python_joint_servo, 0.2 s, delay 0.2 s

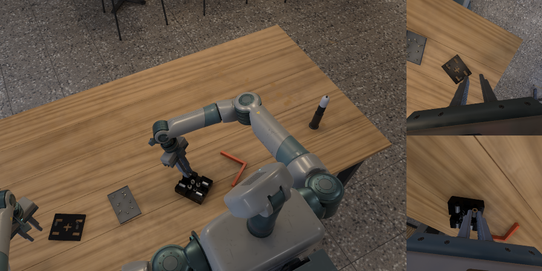R joints 81 6 -101 82 99 -95 -138, 513 7 60, -32 -24 -92, 58 -82 1, 15. L joints 86 86 -87 99 -90 89 -132, 475 619 177, 0 0 -100, -57 82 0, 31. Torso joints 692. Base. Camera -162 278 1403, 50 -26 -83, -45 -90 1
right.servo_j([1.421, 0.097, -1.760, 1.433, 1.720, -1.655, -2.411])
right.gripper.move(0.015)
left.servo_j([1.504, 1.493, -1.522, 1.729, -1.579, 1.551, -2.301])
left.gripper.move(0.031)
torso.move(0.692)
base.move(0.000, 0.000, 0.000)

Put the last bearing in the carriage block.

right.servo_j([1.402, 0.045, -1.770, 1.310, 1.773, -1.734, -2.473])
right.gripper.move(0.000)
base.move(0.000, 0.000, 0.001)
